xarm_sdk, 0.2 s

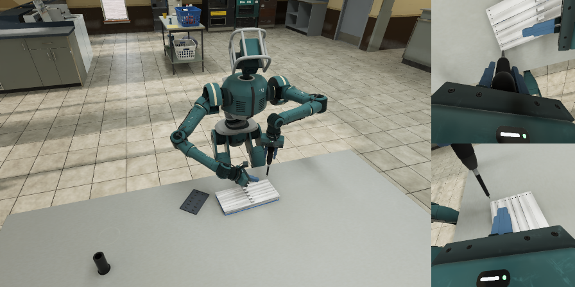R 478 -95 86, 0 87 -49, 100 0 1, 0. L 439 -11 196, 0 0 -100, -50 -87 0, 35. Base. Camera 1366 -572 999, -79 23 -57, 28 96 0
right.set_servo_cartesian([477.7, -94.6, 86.1, 179.4, -60.9, 90.6])
right.set_gripper_position(0)
left.set_servo_cartesian([439.0, -11.4, 195.9, -179.8, 0.0, -30.0])
left.set_gripper_position(268)
base.move(0.0, 0.0, 0.0)

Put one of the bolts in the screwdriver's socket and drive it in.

right.set_servo_cartesian([462.1, -110.1, 76.3, 179.9, -45.9, 90.2])
left.set_servo_cartesian([438.5, -11.4, 191.1, -179.9, 0.2, -30.1])
left.set_gripper_position(0)
base.move(-0.1, -0.2, 0.0)
